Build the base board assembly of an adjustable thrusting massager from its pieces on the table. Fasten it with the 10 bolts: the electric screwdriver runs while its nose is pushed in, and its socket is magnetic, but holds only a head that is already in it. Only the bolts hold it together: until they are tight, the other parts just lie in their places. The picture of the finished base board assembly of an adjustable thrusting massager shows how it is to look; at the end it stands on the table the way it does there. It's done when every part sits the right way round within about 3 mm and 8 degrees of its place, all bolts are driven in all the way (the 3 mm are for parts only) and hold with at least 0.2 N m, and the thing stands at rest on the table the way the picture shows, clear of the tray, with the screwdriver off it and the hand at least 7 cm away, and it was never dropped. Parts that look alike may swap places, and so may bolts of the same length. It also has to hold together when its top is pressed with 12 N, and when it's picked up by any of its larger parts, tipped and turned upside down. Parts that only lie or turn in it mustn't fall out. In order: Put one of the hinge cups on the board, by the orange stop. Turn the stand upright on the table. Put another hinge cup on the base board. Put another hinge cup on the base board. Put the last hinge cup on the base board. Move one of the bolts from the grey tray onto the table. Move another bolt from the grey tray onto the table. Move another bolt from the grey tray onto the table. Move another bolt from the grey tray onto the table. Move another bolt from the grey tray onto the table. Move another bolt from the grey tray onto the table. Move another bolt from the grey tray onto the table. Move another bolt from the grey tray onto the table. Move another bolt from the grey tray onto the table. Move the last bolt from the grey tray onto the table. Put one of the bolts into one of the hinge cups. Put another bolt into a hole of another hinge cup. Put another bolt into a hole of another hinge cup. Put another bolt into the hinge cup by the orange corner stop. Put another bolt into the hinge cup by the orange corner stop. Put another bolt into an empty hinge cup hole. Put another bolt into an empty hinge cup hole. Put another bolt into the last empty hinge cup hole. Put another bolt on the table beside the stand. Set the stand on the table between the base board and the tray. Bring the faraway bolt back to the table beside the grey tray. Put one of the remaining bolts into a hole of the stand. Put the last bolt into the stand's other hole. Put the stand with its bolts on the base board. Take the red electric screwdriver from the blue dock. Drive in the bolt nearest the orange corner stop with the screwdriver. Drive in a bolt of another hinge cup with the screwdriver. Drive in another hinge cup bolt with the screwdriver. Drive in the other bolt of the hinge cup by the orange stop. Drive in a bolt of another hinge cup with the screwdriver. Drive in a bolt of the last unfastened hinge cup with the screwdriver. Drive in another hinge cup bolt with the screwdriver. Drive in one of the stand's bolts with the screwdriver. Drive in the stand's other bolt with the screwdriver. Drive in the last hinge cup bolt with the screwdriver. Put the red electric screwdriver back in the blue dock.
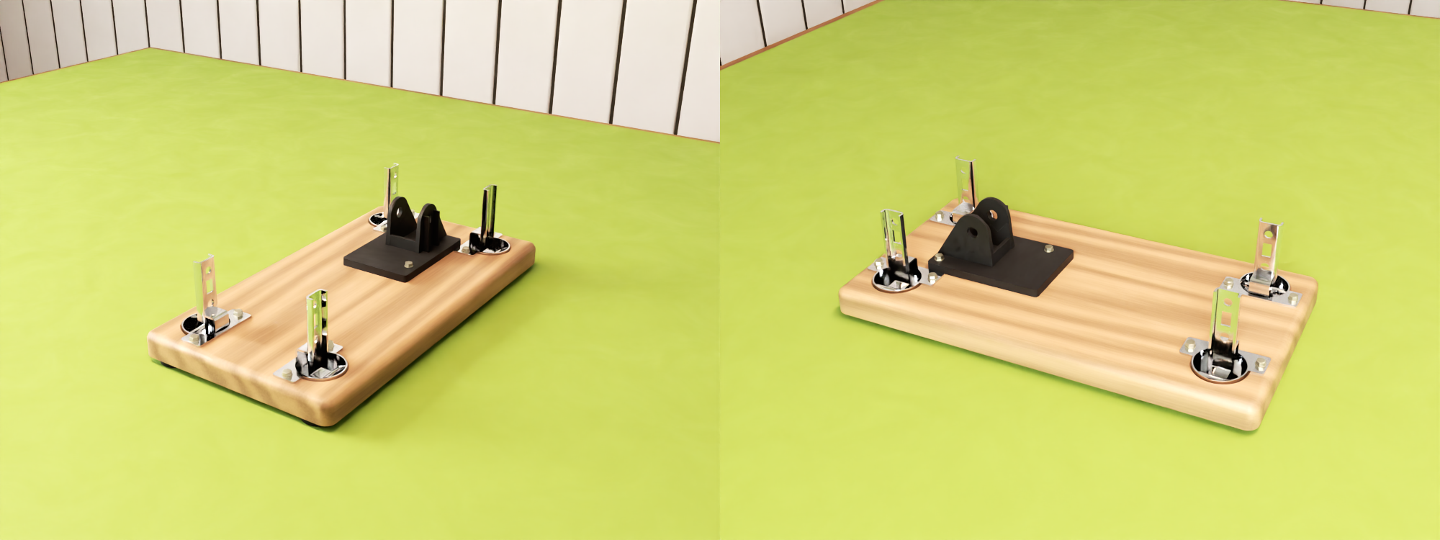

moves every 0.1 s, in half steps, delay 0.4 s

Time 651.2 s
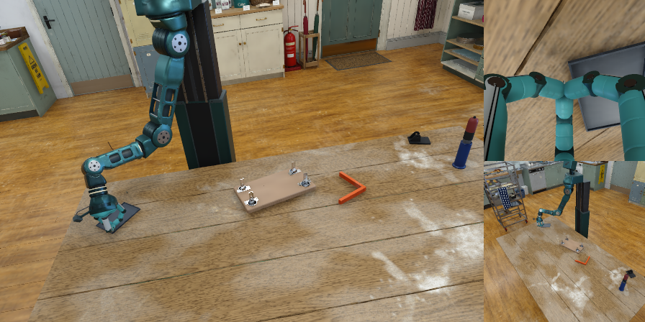C534 R365705470498600507474493596000t500492636i507504636m492504636e410644528

R573486526502484499500
R571488527504484499500
R572488524504482499500
R574488524502482499500t500501499m502499499
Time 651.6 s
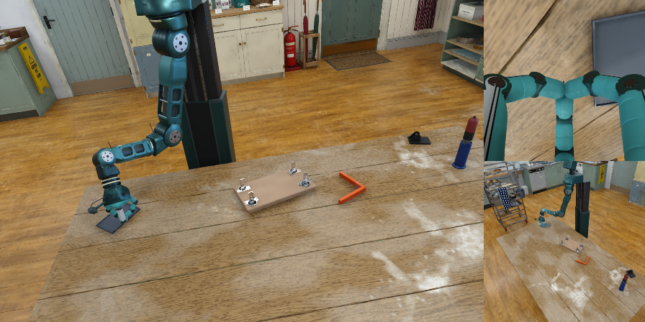C534 R379699474497600506464493593000t500492636i507504636m492505636e419649535

R575490525502484499500
R575490525502484499500
R575490525502482499500
R573490526502482499500
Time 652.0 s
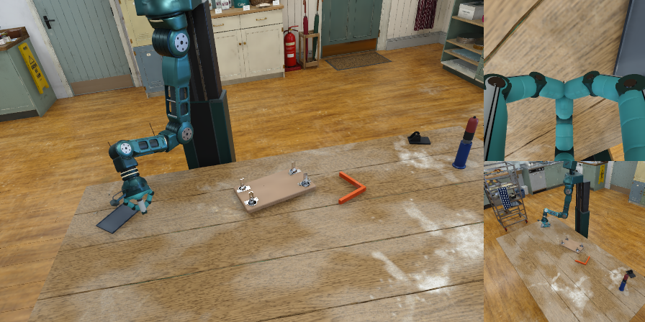C534 R395696480495600508453491588000t500492636i507504636m492505636e428651542

R573492528503484497500
R575494527503484497500
R573494528502484499500
R573492526502482499500
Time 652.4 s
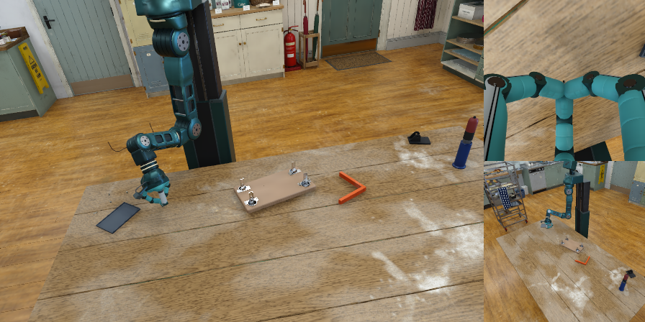C534 R411694486494599508442490581000t500492636i507504636m492505636e435652551

R570492525501482498500
R570492525503484497500
R573492526504484499500
R575492527502484499500
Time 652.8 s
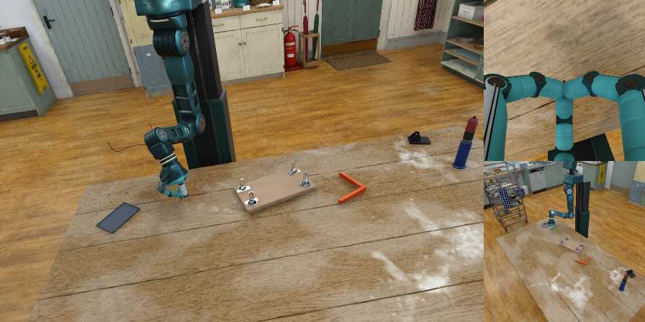C534 R427692492493599509432489572000t500492636i507504636m492505636e438652559

R573494528501484498500
R573494526503484497500
R575494525503482497500
R577496525503482497500
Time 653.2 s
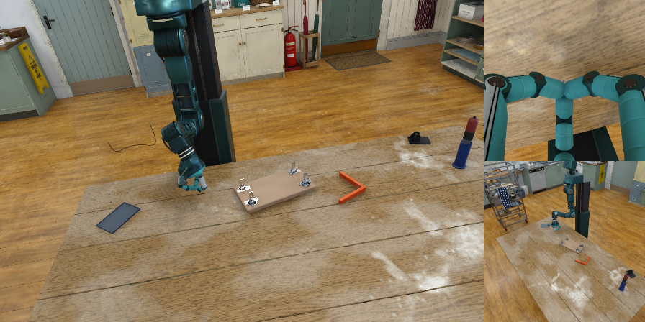C534 R443691497492599510423487562000t500492636i507504636m492504636e437652565

R577496525504484499500
R577496525502484499500
R575496525501484498500
R573498526503484497500
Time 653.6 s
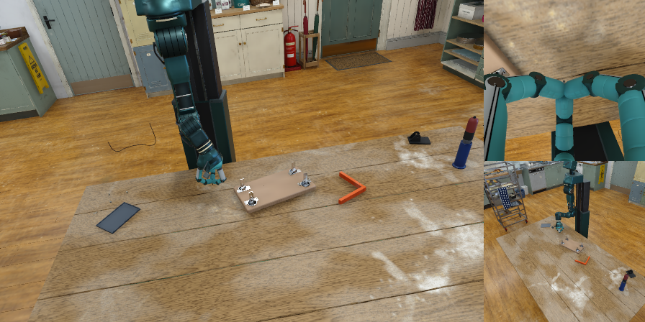C534 R459689503491599510415487552000t500492636i507504636m492504636e433651566

R573500526504482499500
R574498524504482499500
R574498524503484497500
R573498526503484497500
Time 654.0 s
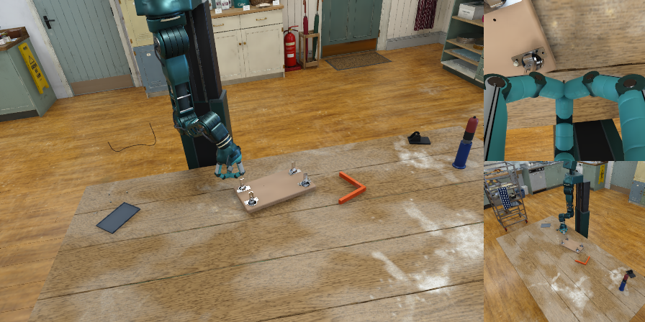C534 R476688509489599510410486540000t500492636i507504636m492504636e431652561

R573498526504484499500
R575498525504484499500
R575498527505482496500
R575500527505482496500
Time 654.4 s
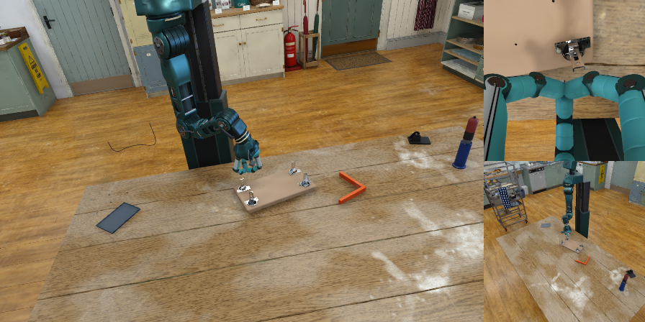C534 R492688515488599511405486528000t500492636i507504636m492504636e436653554

R575502527504484499500
R575502525504484499500
R572500524503484497500
R572498524503484497500
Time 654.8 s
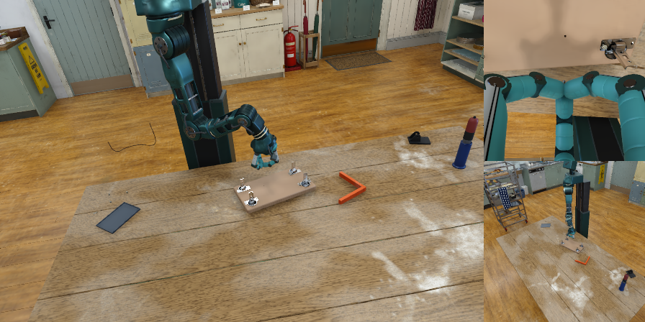C534 R508688521487598512402486515000t500492636i507504636m492504636e445652548

R570502525503484497500
R570506523503484497500
R565510522504486499500t500502499
R554514519502488499500
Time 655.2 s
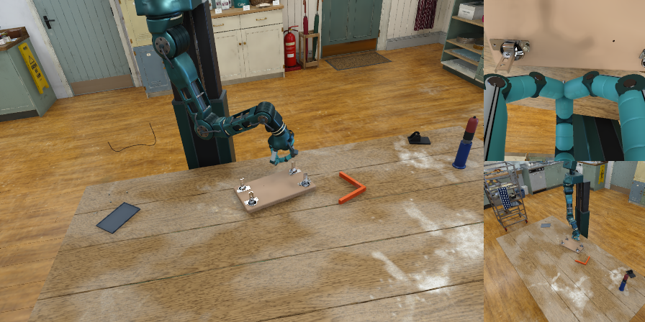C534 R525688527486598513401486502000t500492636i507504636m492504636e457649544

R538518514501492498500
R521522508501496498500
R509528503501498498500
R502536501
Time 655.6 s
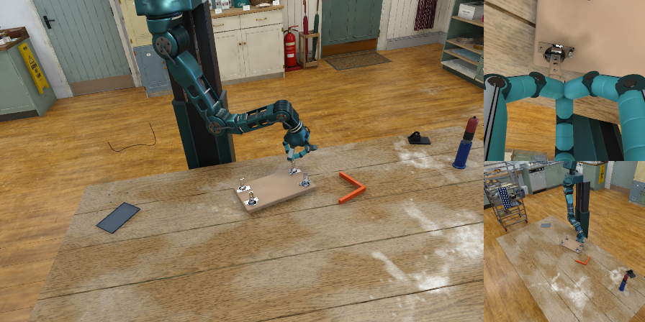C534 R540690532485598514401486490000t500492636i507504636m492504636e470645542

R500544500
R500540500
R502528499
R502514499
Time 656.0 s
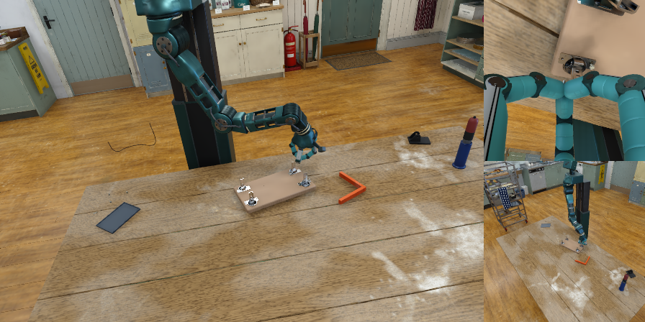C534 R546695534485598514402487485000t500492636i507504636m492504636e474643542

hold
hold
hold
hold
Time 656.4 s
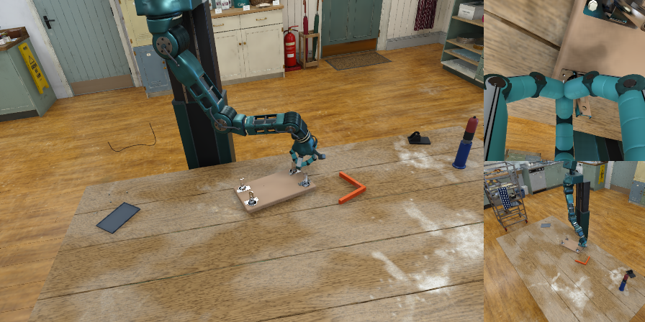C534 R546703534485598514402487485000t500492636i507504636m492504636e474643542

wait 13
R500504500
R500506500
R500506500
R500506500
R498506501
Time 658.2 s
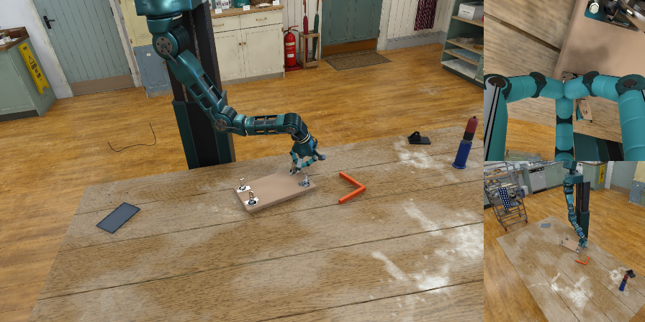C534 R546703534486598514402488485000t500492636i507504636m492504636e474643542

R498504501
R497504503
hold
hold
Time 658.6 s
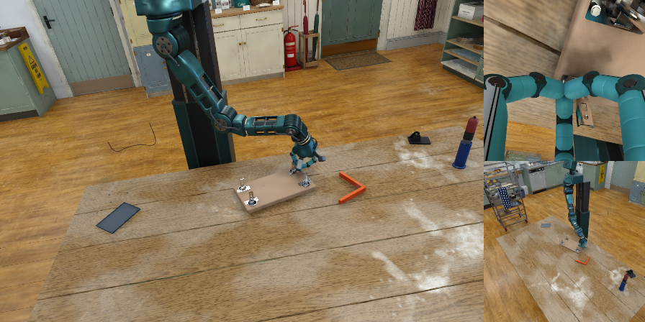C534 R546705534485598514402488485000t500492636i507504636m492504636e474643542

R500502500
hold
hold
R500502500
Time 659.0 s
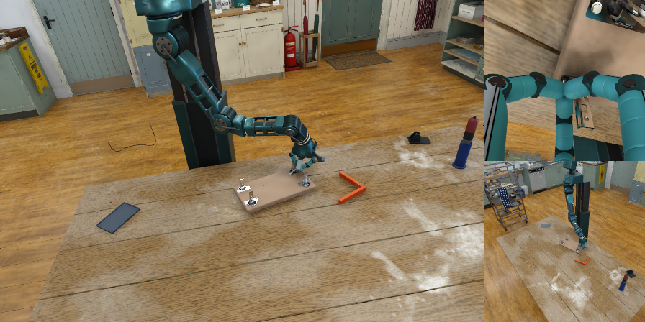C534 R545705534485598514402488485000t500492636i507504636m492504637e473643542

hold
hold
hold
hold
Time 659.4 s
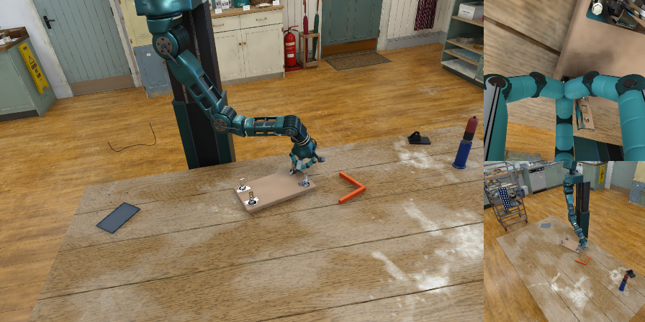C534 R545706534486598514402488485000t500492636i507504636m492504637e473643542

hold
hold
hold
R498500501498500499500
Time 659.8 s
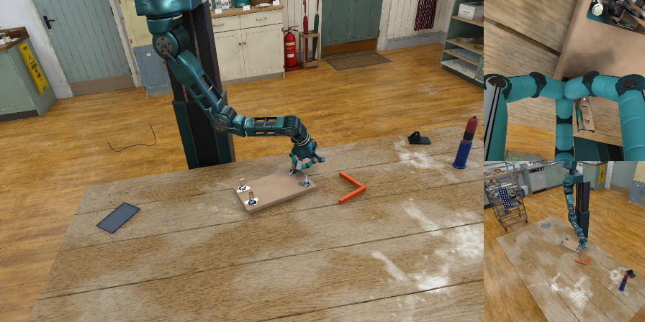C534 R546706534486598514402488485000t500492636i507504636m492504637e473643542

R497500503491500492500
R497500503488500487500
R497500503488500487500
R497500503488500487500
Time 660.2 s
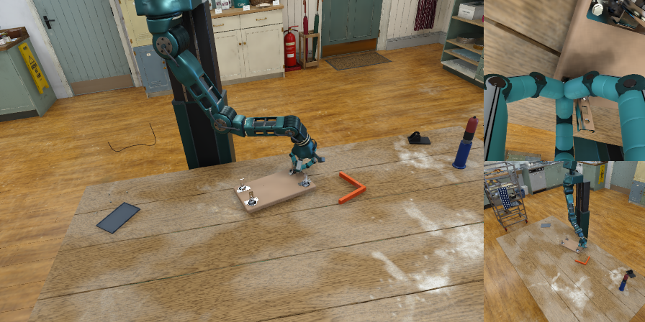C534 R546706534486598514402488485000t500492636i507504636m492504637e473643542

R497500503488500487500
R497502503491500490500
R498502501494500495500
hold
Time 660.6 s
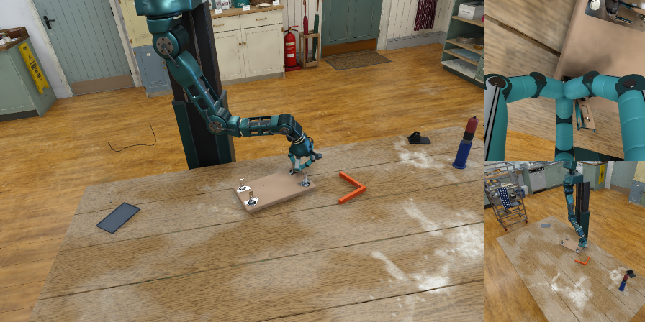C534 R545706535494600506401495486000t500492636i507504636m492504637e468646545

R500502500
R500504500
R500504500
R500504500
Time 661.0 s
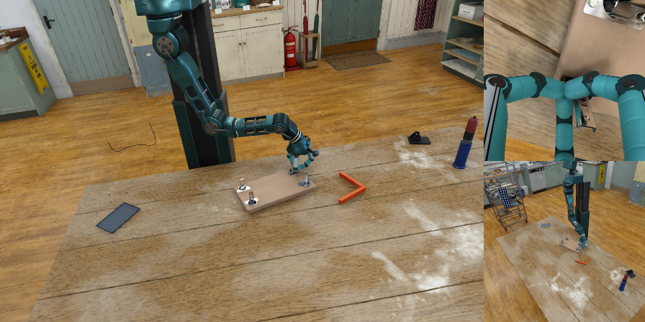C534 R545706535500600500401500486000t500492636i507504636m492504637e463648547

R500504500
Rt500501499i499499499m501499499
Rt500501500i499500500m501500500
Rt500499500i501500500m499500500
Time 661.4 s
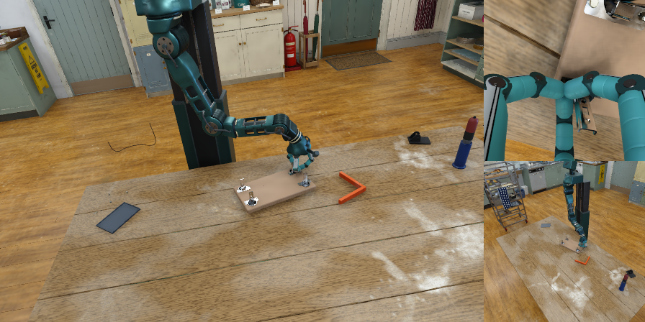C534 R545707535500600500401500486000t500492636i507504636m492504637e463648547

Rt500498500i502501500m498501500
Rt500497500i503502500m497502500
Rt500497500m498501500
hold
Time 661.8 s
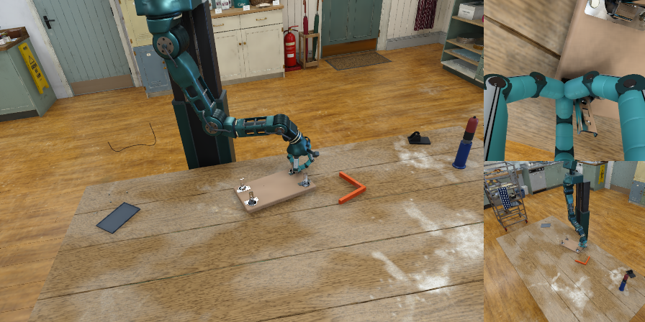C534 R545707535500600500401500486000t500492636i507504636m492505637e463648547

hold
Rt500498500i502501500m498501500
Rt500498500
R500498500502500501500t500496500i504502500m497502500
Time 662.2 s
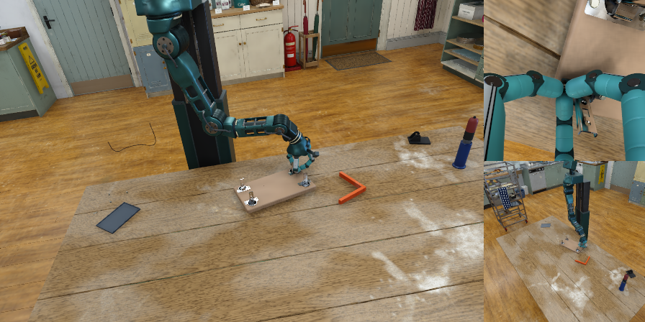C534 R545707535500600500401500486006t500489636i510506636m490506637e463648547

R501496498509500508500
R501494498512500513500
R503494497515500514500
R502492499510500512500
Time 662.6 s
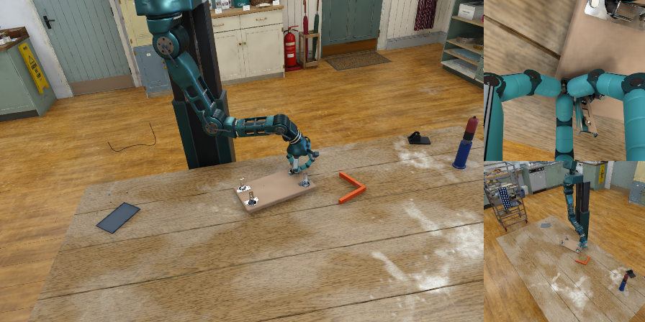C534 R545707535500600500401500486010t500487636i511506636m488507637e463648547

R500490500501500502500
R499490502493500492500
R496490501491500490500
R496488501491500490500
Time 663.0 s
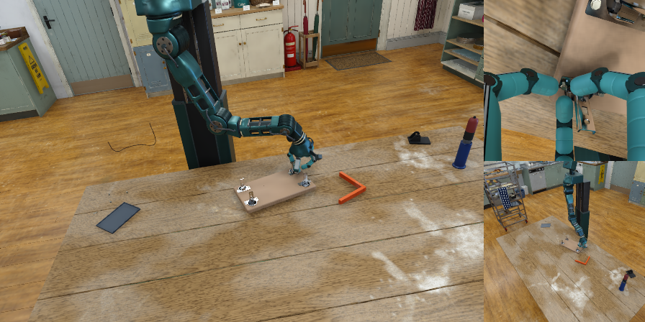C534 R545706535491599509401492486015t500484636i514508636m487508637e468646545

R499488502491500490500
R500492500491500492500
hold
hold
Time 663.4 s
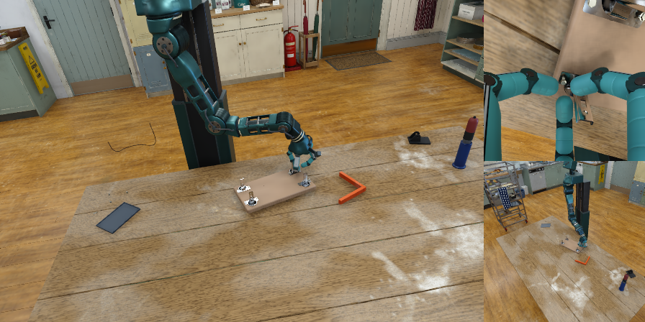C534 R545704535495600504401496486015t500484636i514508636m487508637e467647546

R500500500
hold
hold
hold
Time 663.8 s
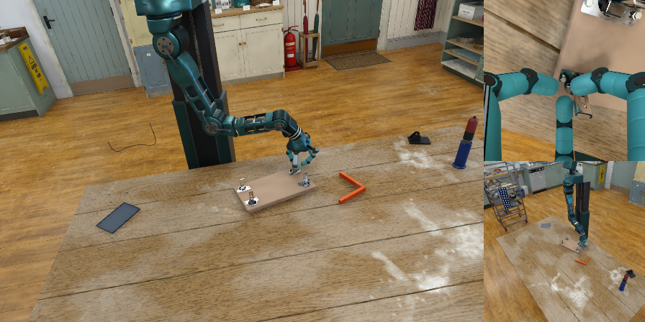C534 R545703535500600500401500486015t500484636i514508636m487508637e463648547

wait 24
R500494500
R500482500e498482501
R500466500e498464501
R500458500e498454501
R500460500e498458501
R500472500e498470501
R500488500
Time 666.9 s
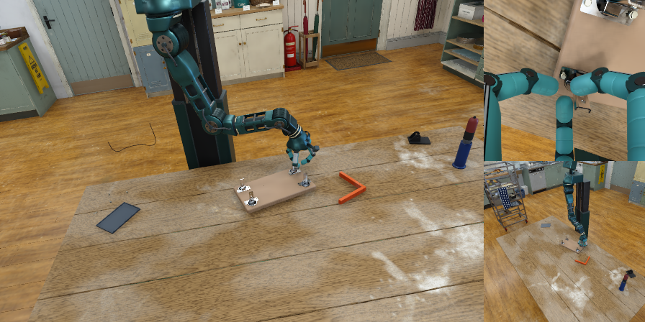C534 R545700535500600500401500486015t500484636i514508636m487508637e463647547

hold
hold
hold
hold
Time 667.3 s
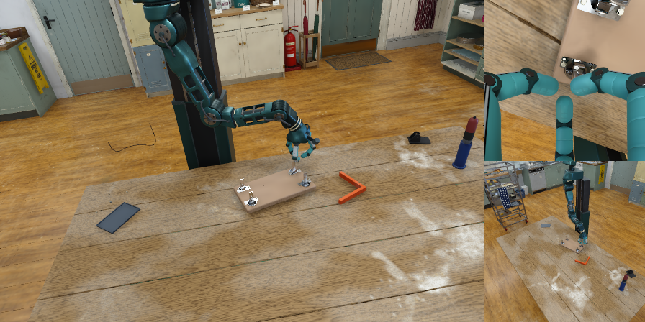C534 R545692535500600500401500486015t500484636i514508636m487508637e463638547

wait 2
B498500499
R499500498 B492500496
R496500495500502500500 B482500491
R494500494500504500500 B472500486
